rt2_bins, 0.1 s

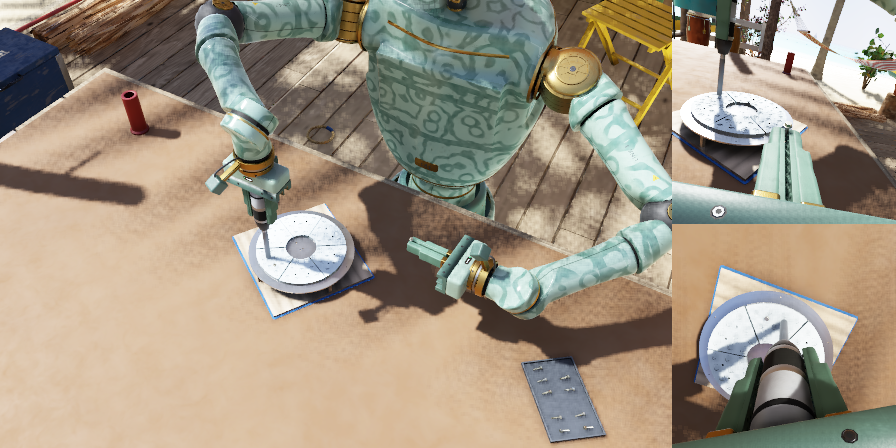R 585 -157 171, 0 0 -100, 1 -100 0, 33. L 473 109 120, -7 -99 -7, -100 7 0, 2. Base. Camera 1157 339 976, -57 -34 -75, -51 86 0

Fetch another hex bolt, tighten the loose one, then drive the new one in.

0 128 128 128 128 128 128 202 128 128 128 128 128 128 248 128 128 128
